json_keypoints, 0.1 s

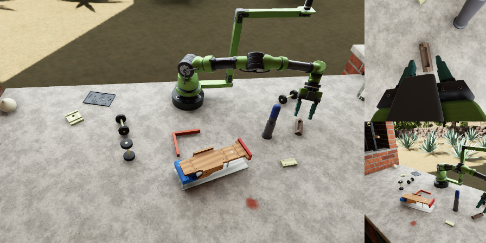R 221 524 827, 52 -24 -82, -41 -91 0, 54. Camera 1060 -115 1685, -70 6 -71, 7 100 1
{"arm": {"points": [158.5, 552.6, 925.7, 235.8, 557.5, 826.9, 205.5, 490.4, 827.3]}}

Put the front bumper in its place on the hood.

{"arm": {"points": [157.4, 552.9, 912.5, 234.8, 558.3, 813.8, 204.6, 490.7, 814.1]}}
